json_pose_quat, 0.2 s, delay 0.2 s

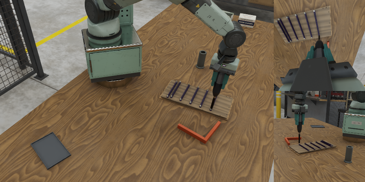R 370 375 172, -3 1 -100, 66 75 -1, 31. Camera 1068 -148 809, -74 19 -65, 24 97 1
{"arm": {"position": [0.370, 0.375, 0.172], "rotation": [0.014, -0.350, -0.937, 0.002], "gripper": 0.031}}

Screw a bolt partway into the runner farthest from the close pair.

{"arm": {"position": [0.370, 0.375, 0.171], "rotation": [0.013, -0.350, -0.936, 0.006], "gripper": 0.000}}
